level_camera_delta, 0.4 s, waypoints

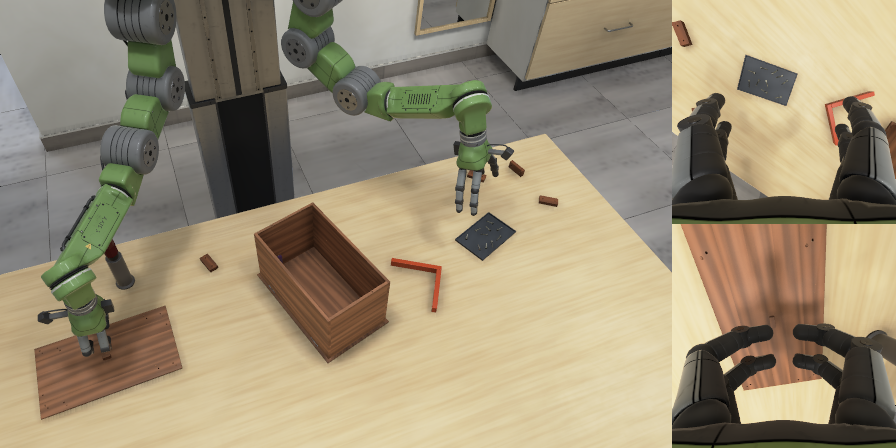R -527 1146 642, -10 99 6, -30 -8 95, 19, tips 18 -18 130, 18 17 130, -18 17 130, -18 -17 130. L 355 1022 983, 23 96 -13, -50 0 -86, 126, tips 18 74 147, 18 -74 147, -18 -74 147, -18 74 147. Base. Camera 1988, 0 76 65, 100 0 0

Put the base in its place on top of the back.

R480531484492491494501t500500501i500500500m500500500r500500500 L500500500
